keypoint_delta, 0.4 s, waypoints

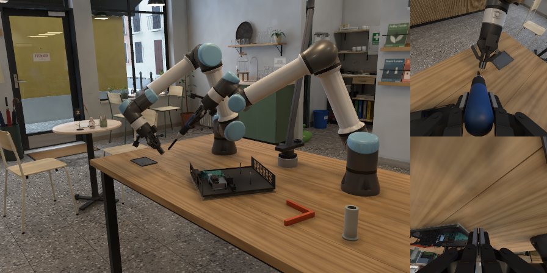R -242 459 1736, 59 80 -11, 12 4 99, 2. L -70 309 1693, -68 72 12, 2 -14 99, 32. Camera 567, -1 22 97, 100 3 0

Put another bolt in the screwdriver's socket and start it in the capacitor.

R506501489511490500513488490 L501500500498503468499494532
